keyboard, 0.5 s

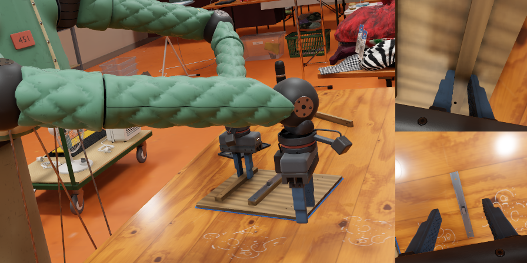R 130 485 1019, 0 100 0, -36 0 -93, 60. L 41 610 1560, 1 100 2, -85 0 53, 20. Camera 635, -4 29 96, 99 15 0

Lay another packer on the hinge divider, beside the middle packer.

L> d1 f1 w1 x20
